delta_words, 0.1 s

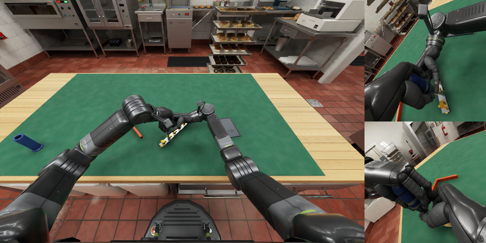R -74 483 357, -61 31 -73, -77 0 64, 3, tips 14 34 124, 16 60 125, 7 45 63, -10 43 56, -22 42 51. L -73 456 360, 1 100 1, -50 2 -87, 24, tips 19 -25 124, 25 -64 125, 6 -64 125, -10 -43 56, -22 -42 50. Base. Head 0 46. Camera 590, 0 76 65, 100 0 0

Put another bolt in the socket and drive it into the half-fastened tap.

R right 1 up 1 away 2 tipaway 0 close 3t508532485i506470485m500500500r500500500l501499501 L down 12 near 2 tipaway 0 close 15t499466487i497515495m500515493r500500500l500500500 B500500500
